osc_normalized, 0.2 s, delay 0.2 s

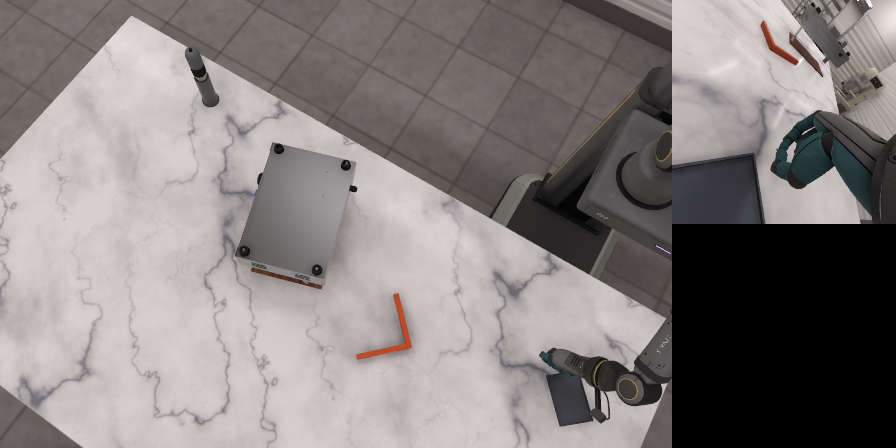R 535 25 787, 0 -1 -100, -12 -99 1, 0, tips 15 34 90, 16 45 91, 6 38 54. Base. Camera 878 -348 2072, -27 -17 -95, -54 84 0

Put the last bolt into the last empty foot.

[0.000, 0.000, 0.000, 0.000, 0.000, 0.000, 1.00, 0.000, 0.000, 0.000, 0.000, 0.000, 0.000, 0.000, 0.000, 0.000, -0.025, -0.354, 0.000]
